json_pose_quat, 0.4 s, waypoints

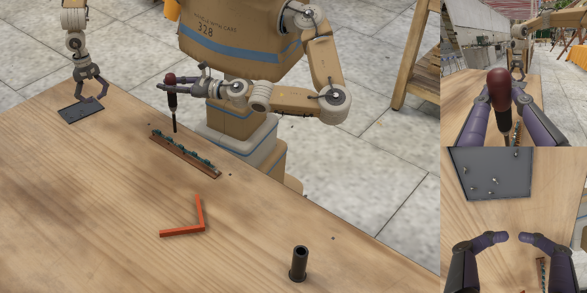R 390 -353 82, 3 18 -98, -92 39 5, 14, tips 0 -16 130, 0 15 131. L 357 -23 275, 14 -99 -9, -99 -14 1, 11, tips 0 -9 150, 0 -36 157. Base. Camera 1352 844 1178, -61 -42 -67, -56 83 -1
{"right": {"position": [0.390, -0.353, 0.082], "rotation": [0.060, -0.550, 0.831, 0.067], "gripper": 0.014, "thumb": [0.000, -0.016, 0.130], "index": [0.000, 0.015, 0.131]}, "left": {"position": [0.357, -0.023, 0.275], "rotation": [0.445, 0.559, -0.482, 0.507], "gripper": 0.011, "thumb": [0.000, -0.009, 0.150], "index": [0.000, -0.036, 0.157]}, "base": [0.000, 0.000, 0.000]}

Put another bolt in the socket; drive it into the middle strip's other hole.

{"right": {"position": [0.394, -0.411, 0.075], "rotation": [0.009, -0.750, 0.662, 0.004], "thumb": [0.000, -0.015, 0.130]}, "left": {"position": [0.357, -0.023, 0.276], "rotation": [0.444, 0.558, -0.483, 0.508], "gripper": 0.000, "thumb": [0.009, -0.057, 0.110], "index": [-0.009, 0.024, 0.141]}}
